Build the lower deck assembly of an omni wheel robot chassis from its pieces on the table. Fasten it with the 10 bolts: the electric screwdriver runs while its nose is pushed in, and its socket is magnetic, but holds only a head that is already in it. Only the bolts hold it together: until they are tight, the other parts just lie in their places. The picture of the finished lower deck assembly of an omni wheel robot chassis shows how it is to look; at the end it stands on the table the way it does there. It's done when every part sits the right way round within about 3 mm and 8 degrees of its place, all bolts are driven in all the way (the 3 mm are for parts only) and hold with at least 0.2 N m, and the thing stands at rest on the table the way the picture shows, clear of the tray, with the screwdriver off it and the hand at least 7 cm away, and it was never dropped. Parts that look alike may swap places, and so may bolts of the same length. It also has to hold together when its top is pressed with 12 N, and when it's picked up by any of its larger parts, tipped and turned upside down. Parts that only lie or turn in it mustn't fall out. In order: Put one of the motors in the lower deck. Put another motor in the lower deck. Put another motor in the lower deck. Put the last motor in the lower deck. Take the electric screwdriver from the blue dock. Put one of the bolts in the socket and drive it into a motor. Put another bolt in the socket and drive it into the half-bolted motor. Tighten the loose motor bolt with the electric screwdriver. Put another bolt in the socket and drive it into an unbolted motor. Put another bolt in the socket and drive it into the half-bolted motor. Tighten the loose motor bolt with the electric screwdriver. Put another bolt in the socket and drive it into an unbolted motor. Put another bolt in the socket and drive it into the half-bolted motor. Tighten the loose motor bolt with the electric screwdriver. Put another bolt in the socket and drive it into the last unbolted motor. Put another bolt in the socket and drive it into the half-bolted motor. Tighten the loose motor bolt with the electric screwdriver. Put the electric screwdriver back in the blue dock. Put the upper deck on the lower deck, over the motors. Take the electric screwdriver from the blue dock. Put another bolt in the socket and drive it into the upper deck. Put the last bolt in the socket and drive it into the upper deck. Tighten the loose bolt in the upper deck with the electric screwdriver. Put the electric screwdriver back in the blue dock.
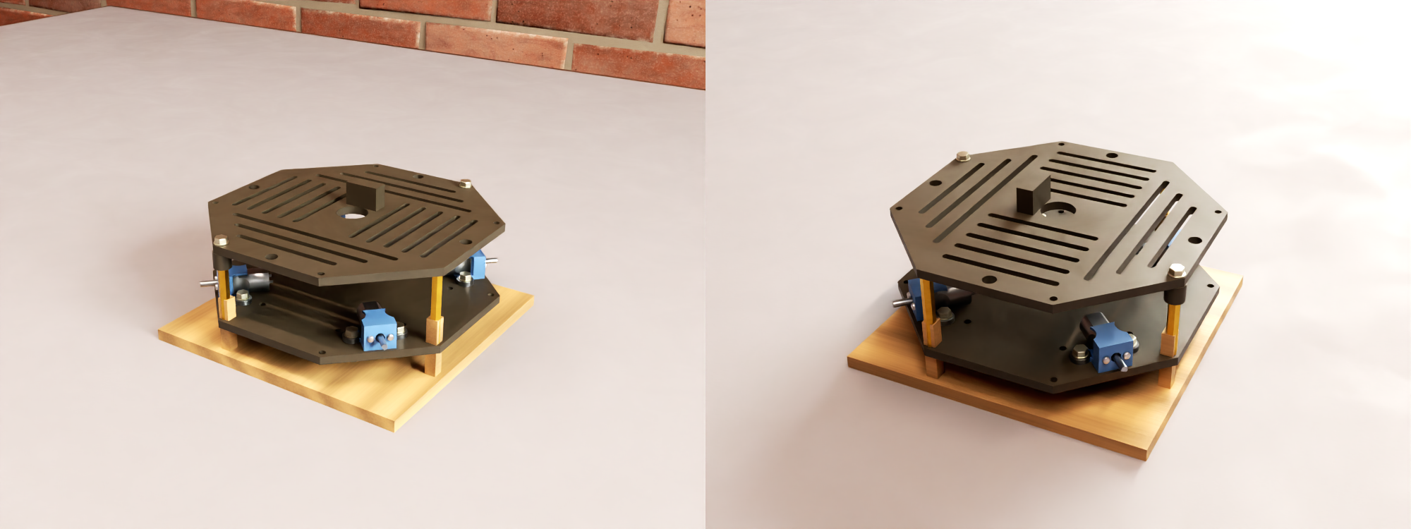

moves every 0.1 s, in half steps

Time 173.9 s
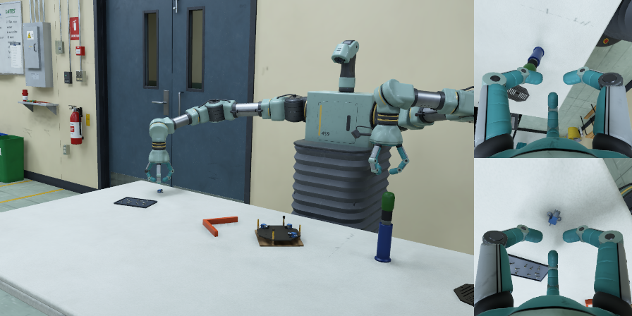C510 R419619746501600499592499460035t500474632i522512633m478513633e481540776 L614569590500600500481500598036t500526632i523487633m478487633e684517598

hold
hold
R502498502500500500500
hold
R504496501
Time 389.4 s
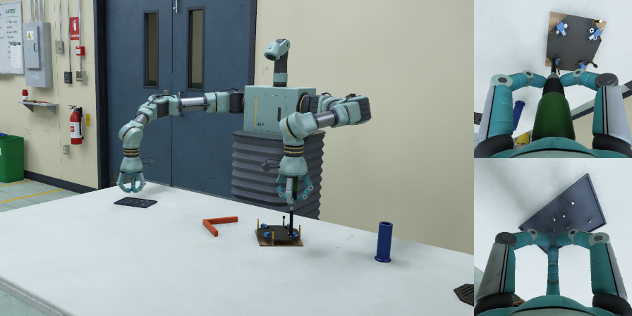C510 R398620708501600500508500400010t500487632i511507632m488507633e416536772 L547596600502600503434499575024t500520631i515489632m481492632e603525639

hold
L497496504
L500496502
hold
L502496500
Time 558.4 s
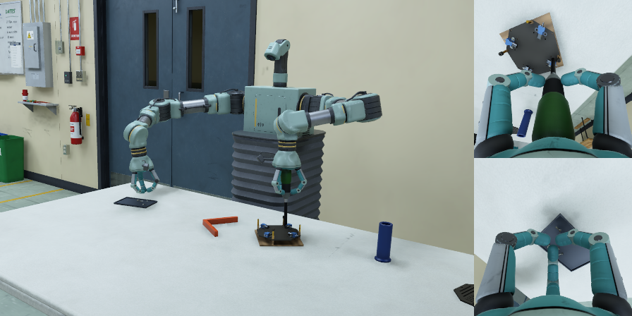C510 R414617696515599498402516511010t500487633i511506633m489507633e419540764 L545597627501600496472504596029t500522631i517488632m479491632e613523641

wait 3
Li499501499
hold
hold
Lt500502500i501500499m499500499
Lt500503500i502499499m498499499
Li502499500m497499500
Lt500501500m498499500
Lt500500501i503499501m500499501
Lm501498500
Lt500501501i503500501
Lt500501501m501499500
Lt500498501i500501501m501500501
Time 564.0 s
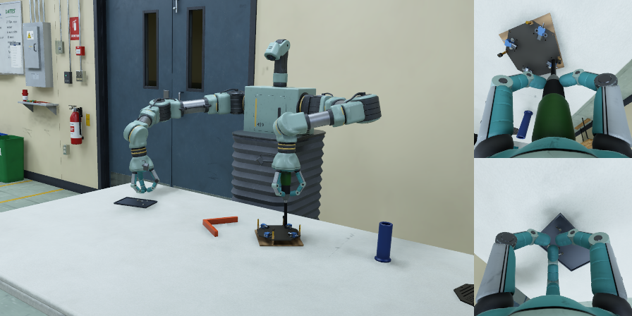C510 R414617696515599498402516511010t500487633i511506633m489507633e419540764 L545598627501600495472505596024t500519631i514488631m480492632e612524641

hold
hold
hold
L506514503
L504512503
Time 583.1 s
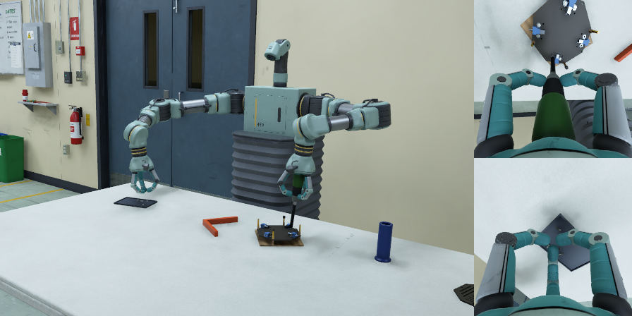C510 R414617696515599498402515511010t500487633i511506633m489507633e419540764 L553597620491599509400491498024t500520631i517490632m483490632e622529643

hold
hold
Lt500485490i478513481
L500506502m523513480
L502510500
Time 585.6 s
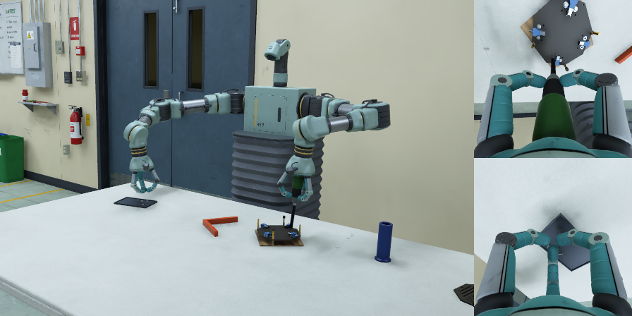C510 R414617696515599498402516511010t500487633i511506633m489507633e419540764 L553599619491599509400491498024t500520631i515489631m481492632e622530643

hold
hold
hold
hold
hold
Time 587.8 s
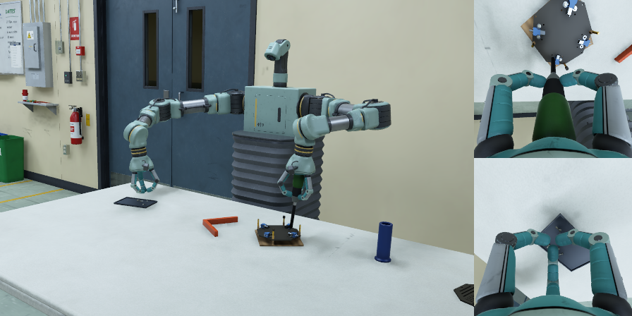C510 R414617696515599498402515511010t500487633i511506633m489507633e418540764 L553598619491599509400491498024t500520631i515489632m481492632e623529644

hold
Lm524511481
hold
hold
hold
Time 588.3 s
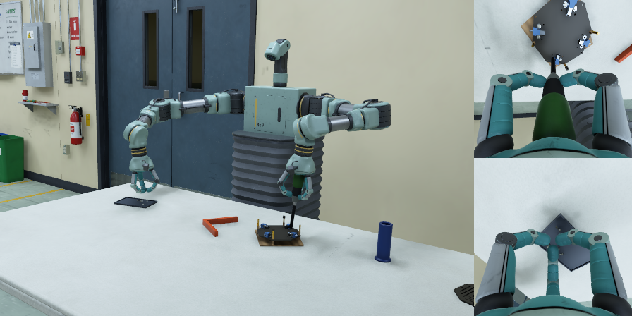C510 R414617696515599498402515511010t500487633i511506633m489507633e418540764 L553598619491599508400491498024t500520631i515489632m481492632e623529644

hold
hold
hold
hold
hold
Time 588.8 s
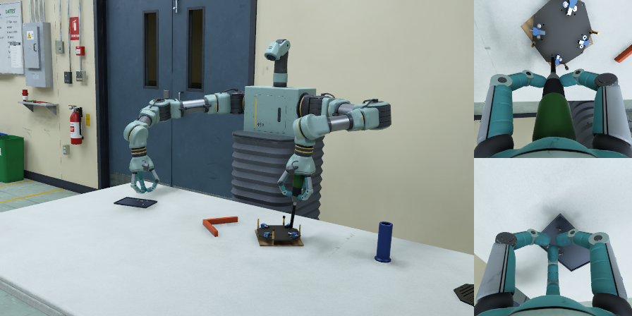C510 R414617696515599498402515511010t500487633i511506633m489507633e418540764 L553598619491599508400491498024t500520631i515489632m481492632e623529644

hold
Li480513482
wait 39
R502500502 L500500502502500498500
R502508502 L500500500
R502520502500502500500 L499500496509500497500
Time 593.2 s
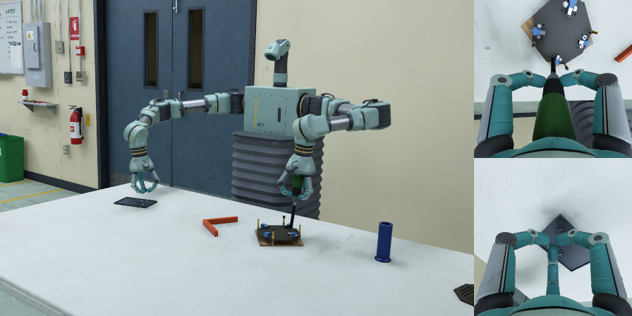C510 R414618696515599498402515511010t500487633i511506633m489507633e419541764 L553597619491599509400491498024t500520631i515489632m481492632e622529643

R502534502500504500500 L496502489515502495500
R502546502 L492504478524504492500t500485490
R499552504500504500500 L488506467533504488500
R499550504500504500500 L487508461539504487500
R501542504 L485512459543506486500
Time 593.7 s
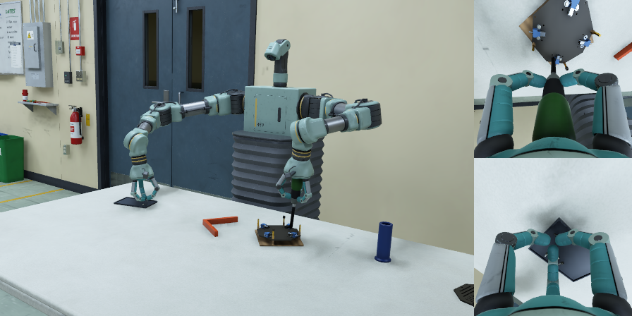C510 R414626696516599498402516513010t500487633i511506633m489507633e420546763 L552598615497597525400497499024t500520631i515489632m481492632e611529640

R502530502 L486512463541506485500
R502520500 L489508470535504488500
R502510502 L491498482
R502504502 L498486498504500499500
L503474515487500504500
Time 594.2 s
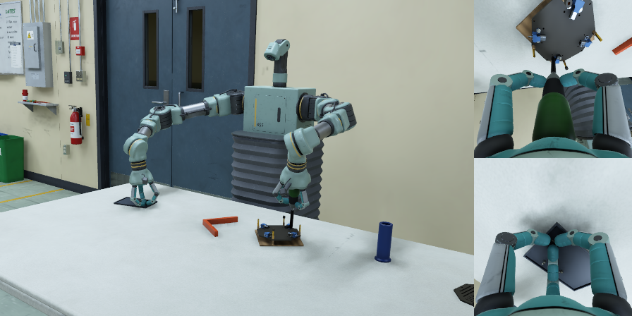C510 R414631696516599498402516514009t500487633i510506631m489507633e420548763 L550600609504590544400504501024t500520631i515489632m481492632e591531638

L511464526472498507500
Ri502501502 L512464533466496510500
L510468532470496511500m523511482
L506476525478496510500
L503482517487498506500
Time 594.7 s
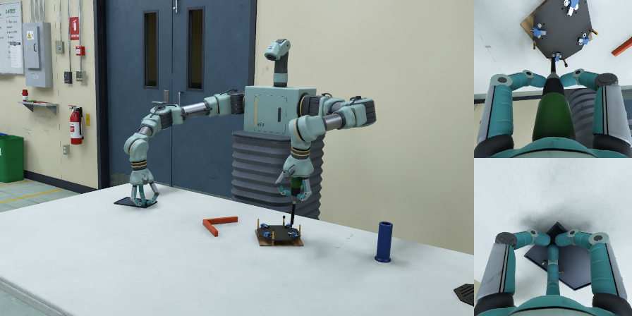C510 R414630696515599498402515514010t500487633i511506632m489507633e420548763 L552594614498596527400498499024t500520631i515489632m481492632e609526640

hold
Ri502501502
hold
hold
Ri503501502
hold
hold
hold
hold
Ri504502503
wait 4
Ri504502503
Rt500505500i498498502m504497500 L500494502
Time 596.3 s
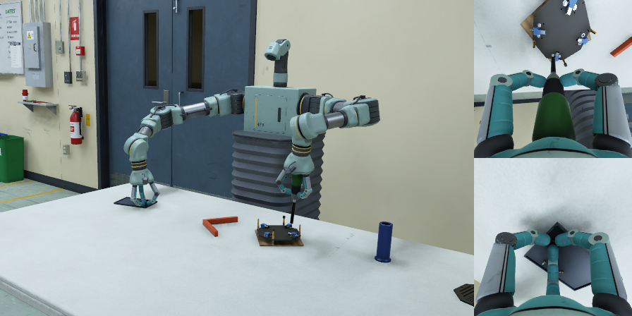C510 R414631696515599498402515514010t500487633i511506632m489507633e420548763 L552594614497597525400497499024t500520631i515489632m481492632e611526640

Ri497498501 L500488502
Rt500505500i496497500m505497500 L497478504500504502500
Rt500505500i499500500m501500500 L490464510497512504500
Rt500501499i498499499m502500499 L478450518495526505500
Rt500503497i496498497m505498496 L464440528490544508500
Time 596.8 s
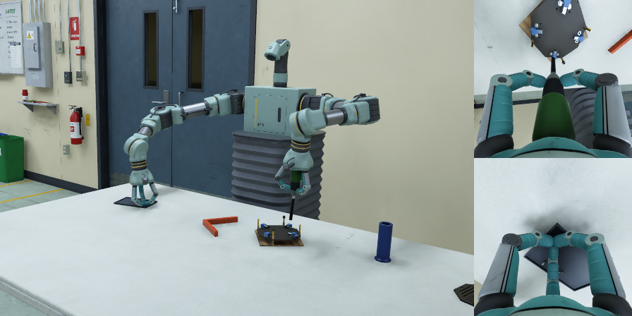C510 R414631696515599498402515514001t500493633i507504633m492505633e420548763 L551590615497597524400496504024t500520631i515489632m481492632e611524641

Rt500504496i494496496m507496495 L450432538488562512500
Rt500504498i495497497m506497497 L437430545485576514500
Rm505497497 L428430548485584514500
L426432552483588513500
L425432553484592511500
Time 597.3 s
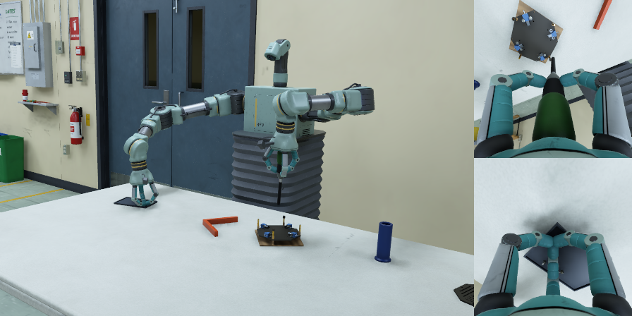C510 R414631696515599498402515514000t500493633i507504632m493504633e420548763 L539577623498599516415490552024t500520631i515489632m481492632e605516641

R501498504 L427432556484592511500
R501496504 L429432556486592510500
R501488504 L431432555486592508500
R501478504 L433434553487590506500
R502460502 L438438548487584504500
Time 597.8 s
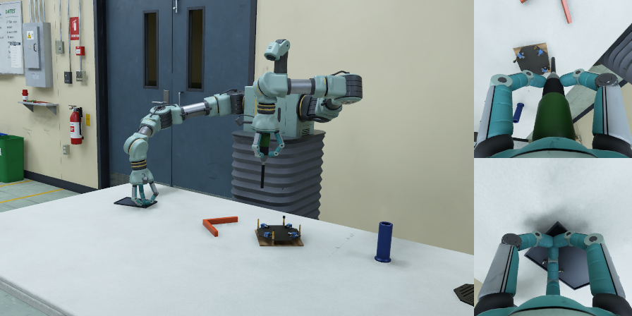C510 R414630696515599498402516514000t500493633i507504632m493504633e420548763 L524565633499600506463494593024t500520631i515489632m481492632e595506642

R506448501500504500500 L447446543487572502500
R513440496499512496500 L461458534490556500500
R524442490499524492500 L473470524494538501500
R542448481501540486500
R560458472502556480500 L495490507
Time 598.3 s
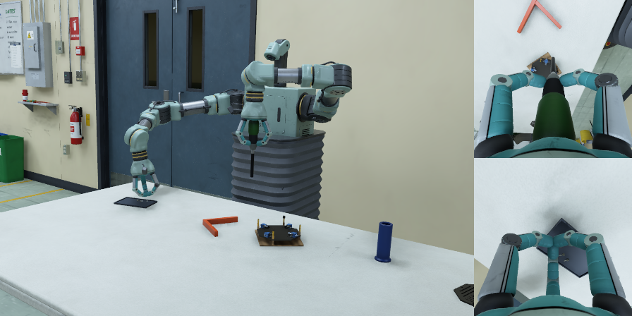C510 R417620695519598496405519524000t500493633i507504632m493504633e419543764 L516557639500600500499500600024t500520631i515489632m481492632e587499644

R573466467501568472500
R582472464504578468500
R584476462506582465500
R586478461509582463500
R587480459511582461500
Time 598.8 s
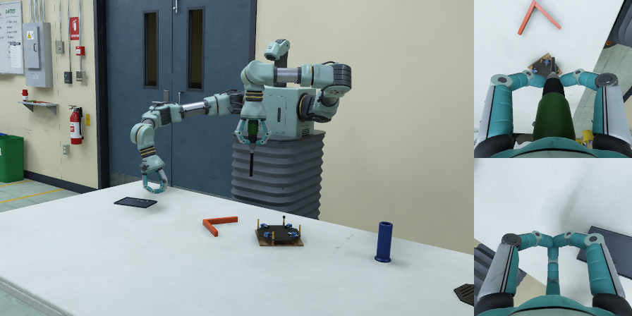C510 R432614687534593486434534567000t500493633i507504632m493504633e419546765 L516557639500600500500500600024t500520631i515489632m481492632e587499644

R587480457514580458500 Lm523512483
R587480457516578456500
R587480457518578455500
R585482458523576451500
R584484460525574450500
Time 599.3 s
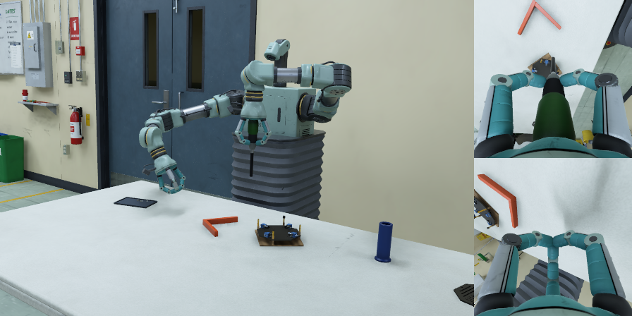C510 R450611677549583473489536593000t500493633i507504632m493504633e421554764 L516557639500600500500500600024t500520631i515489632m481493632e587499644

R585484458526570448500 Lt500486490
R587482459528568446500 Lm523511483
R587482457530566445500
R587482457533564443500
R587480457535562441500
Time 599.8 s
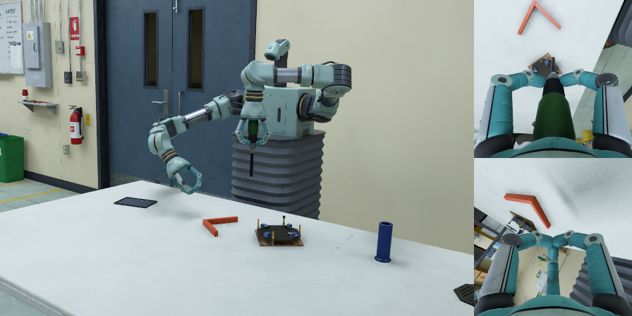C510 R466608668562569463542511590000t500493633i507504632m493504633e425563761 L516557639500600500500500600024t500520631i515489632m481493632e587499644

R587478459537558440500 Li481512483
R584480460540554436500
R584482462542552435500
R584482460542548435500
R584480460544546435500
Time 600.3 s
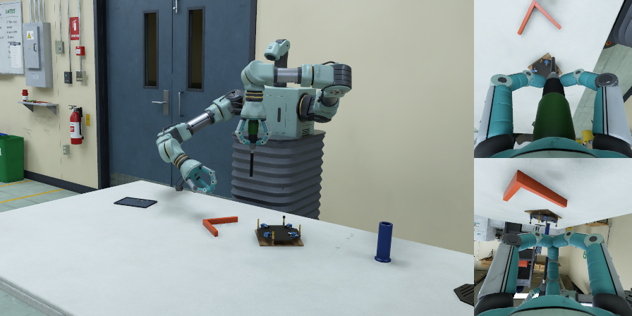C510 R483604659572552454567465565000t500493633i507504632m493504633e432572757 L516557639500600500500500600024t500520631i515489632m481493632e587499644

R586480461545542433500
R586482461547540431500
R586480461547536429500
R587480459547532429500
R587480459550528428500
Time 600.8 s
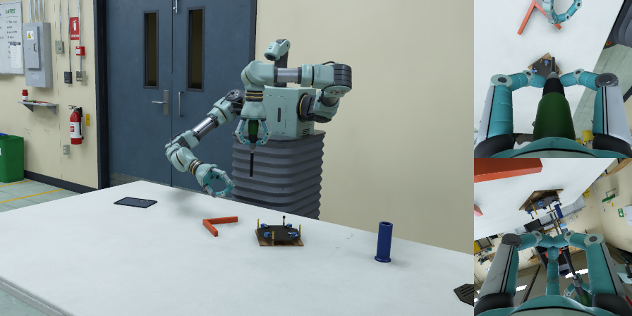C510 R500600651579532447552420530000t500493633i507504632m493504633e441582752 L516557639500600500500500600024t500520631i515489632m481493632e587499644

R585482458547524429500
R576484463545520433500
R567486469539516442500
R551488479530512457500
R535490486519508471500 Li481513483
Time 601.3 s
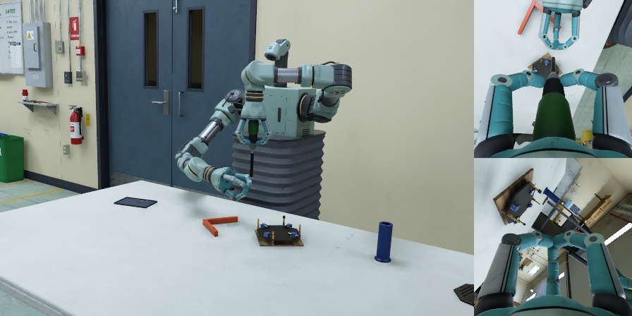C510 R515597643581514443515401498000t500493633i507504632m493504633e453590746 L516557639499600500500500600024t500520631i515489632m481493632e587499644

hold
R508496499
hold
hold
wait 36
L501498506498498500500
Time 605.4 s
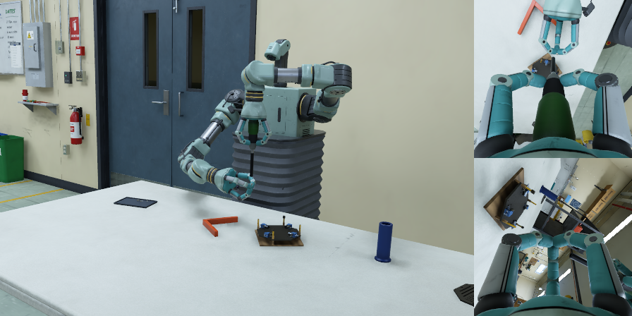C510 R517597642581511442508401493000t500493633i507504632m493504633e455591745 L516557639499600500500500600024t500520631i515489632m481493632e587499644

L502506511498492500500
L503518517500486500500
L505528519500480500500
L505530519500478500500
L503524515
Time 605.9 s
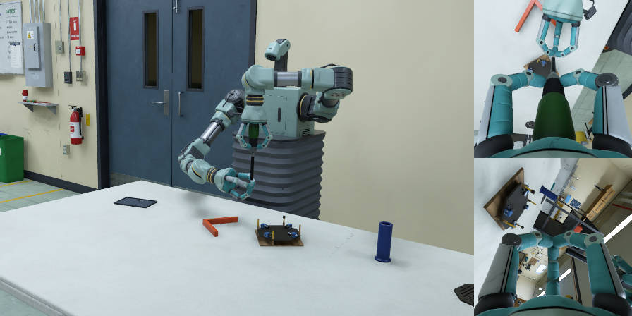C510 R517597642581511442508401493000t500493633i507504632m493504633e455591745 L517561641500600500491500600024t500520631i515489632m481493632e588502643

L502516511500490500500
L501508506
L501504504
hold
L501498504500496500500
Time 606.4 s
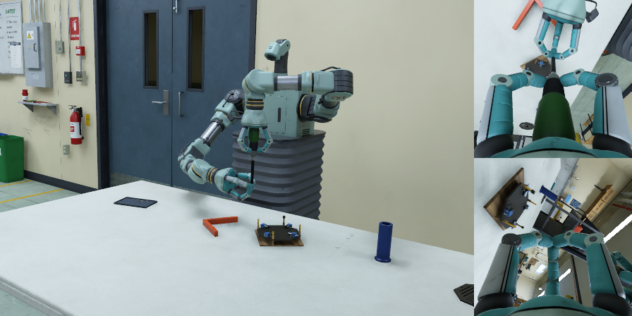C510 R517597642581511442508401493000t500493633i507504632m493504633e455591745 L517564642500600500487500599024t500520631i515489632m481493632e588504643

L501498504500490500500
L501498504500486500500
L501498506500486500500
L499498506500496500500
L499498504500512500500
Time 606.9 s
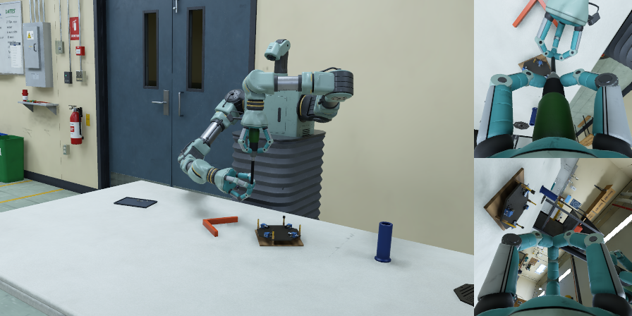C510 R517597642581511442509401493000t500493633i507503632m493504633e455591745 L517565642499600500480500598024t500520631i515489632m481492632e588504642

L498496502500524500500
L500496502500528500500
L500496502
L502498502500500498500
L501498504500488498500
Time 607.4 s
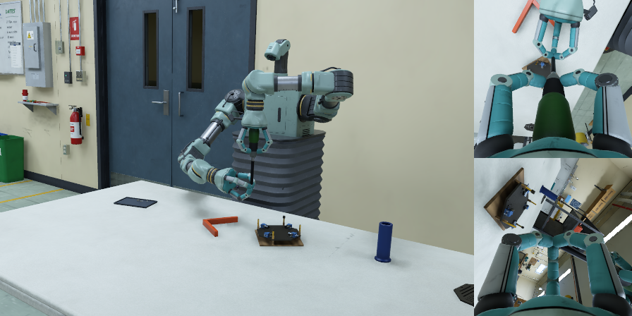C510 R517597642581511442508401493000t500493633i507503633m493504633e455591745 L517565642499600500493500600024t500520631i515489632m481493632e588504643

L501494504
L499486504
L499472504
L499458504
L499450504
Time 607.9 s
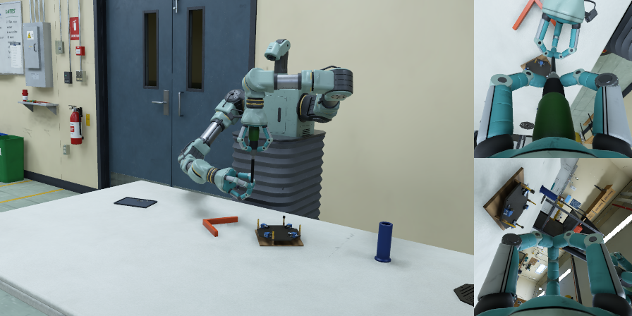C510 R517597642581511442509401493000t500493633i506504632m493504633e455591745 L517562642500600500487500599024t500520631i516489632m481493633e588502643

Rt500504497i495497497m506496496 L501454504
Lm522511483
hold
Ri495497496 L500490502
L500494502
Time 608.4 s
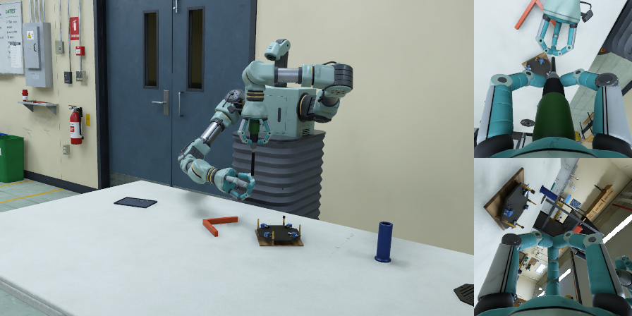C510 R517597642581511442508401493000t500493633i505504632m493504633e455591745 L517557642500600500487500599024t500520631i515489632m481493633e588499644

Rt500505497
hold
hold
hold
Rm507496495
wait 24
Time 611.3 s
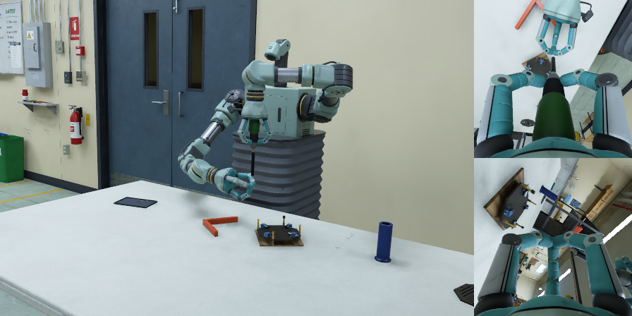C510 R517597642581511442508401493000t500493633i505504632m493504633e455591745 L517557642500600500487500599024t500520631i515489632m481493633e588499644

hold
hold
hold
hold
hold
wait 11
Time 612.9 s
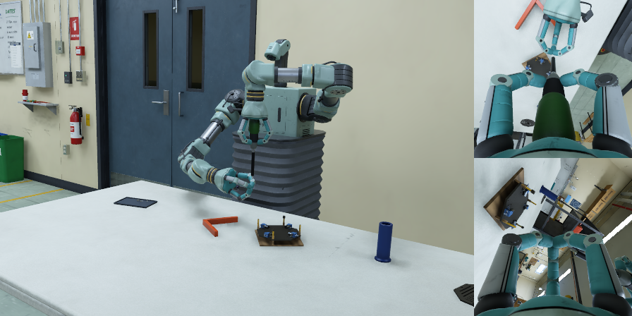C510 R517597642581511442508401493000t500493633i505504632m493504633e455591745 L517557642500600500487500599024t500520631i515489632m481493633e588499644

hold
hold
hold
hold
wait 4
Lm522512483
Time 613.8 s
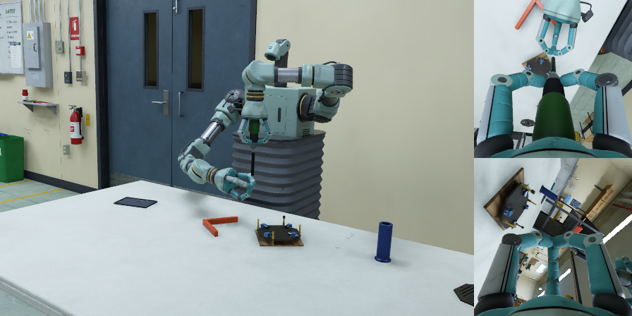C510 R517597642581511442508401493000t500493633i505504632m493504633e455591745 L517557642500600500487500599024t500520631i515489632m481493633e588499644

hold
hold
Lm522511483
hold
hold
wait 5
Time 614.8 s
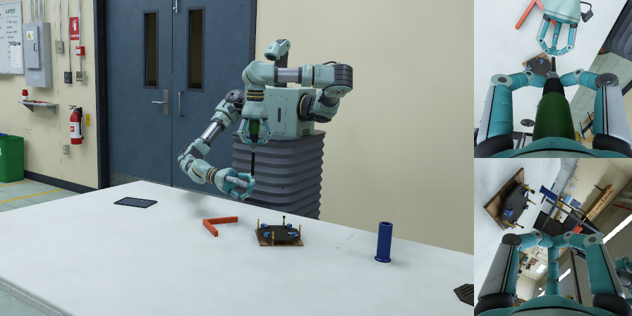C510 R517597642581511442508401493000t500493633i505504632m493504633e455591745 L517557642500600500487500599024t500520631i515489632m481493632e588499644

hold
hold
hold
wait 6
Li480512482
hold
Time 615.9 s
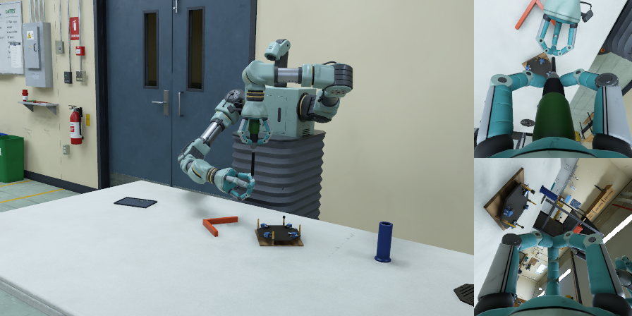C510 R517597642581511442508401493000t500493633i505504632m493504633e455591745 L517557642500600500487500599024t500520631i515489632m481493633e588499644

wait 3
Rt500504497m506496496 L502496502
Rt500502498i498498498m503498497 L505500497498498502500
Rt500497499i503501500m499500499 L512506492
Rt500494500i506503501m496502500 L522522482498496502500
R499496504 L532540471498496502500
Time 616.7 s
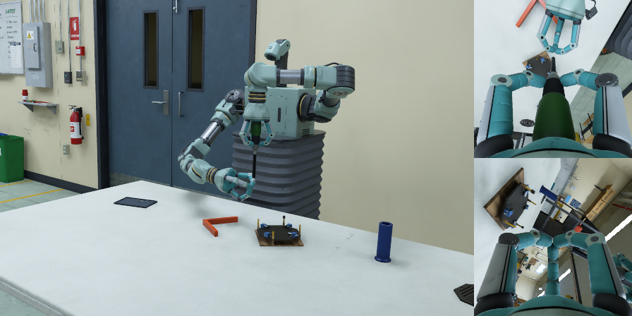C510 R517597642581511442508401493005t500489633i509505632m491505632e455591745 L519559640499600500486500599024t500520631i515489632m481493632e590500644

R492498509502500502500m496502500 L540560458497494504500i481513482
R481500517503498509500i502501500m498501500 L547576452495494503500
R458502529505496517500 L547590452495494503500
R438504542505492527500e441462522 L544598457495494503500
R414504558508490536500 L537600464
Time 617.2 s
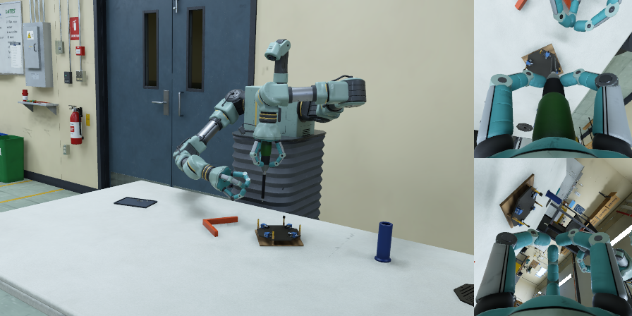C510 R511598646581520445518402491010t500487633i511507633m489506633e450588748 L528576630497600497482502598024t500520631i515489632m481493632e599510641

R398506569509488542500 L532596471497496504500
R389506575512486547500 L524584478
R386510577512484547500 L517568485498498502500
R386510577514482547500 L508546491
R388512577514480547500 L502526498
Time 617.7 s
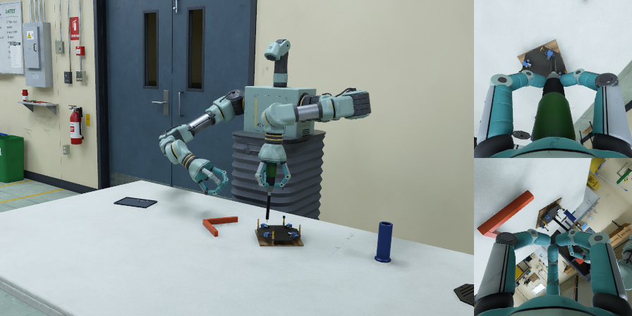C510 R489601660575548455548413487010t500487633i512507633m489506633e433573756 L531591626496600496480503598024t500520631i515489632m481493632e603520640

R388510577514480547500 L500510502
R388510577514478547500 L499502504
R388510577514478545500
R389512575514476543500
R391512574516476544500
